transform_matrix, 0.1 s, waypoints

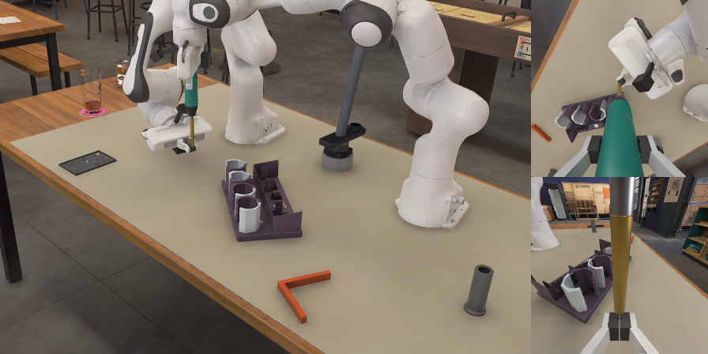R 429 -212 120, 17 96 -22, 99 -17 0, 1. L 432 -201 324, -1 0 -100, -77 -64 0, 36. Camera 1479 1068 888, -65 -61 -46, -70 72 4
right matrix: 0.034 0.985 0.169 0.429 0.216 -0.172 0.961 -0.212 0.976 0.003 -0.219 0.120; gripper: 0.001
left matrix: 0.644 -0.765 -0.006 0.432 -0.765 -0.644 0.002 -0.201 -0.006 0.003 -1.000 0.324; gripper: 0.036

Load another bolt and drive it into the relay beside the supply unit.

right matrix: 0.035 0.985 0.172 0.429 0.219 -0.175 0.960 -0.212 0.975 0.004 -0.222 0.120; gripper: 0.016
left matrix: 0.649 -0.761 -0.001 0.432 -0.761 -0.649 -0.003 -0.201 0.001 0.002 -1.000 0.326; gripper: 0.026
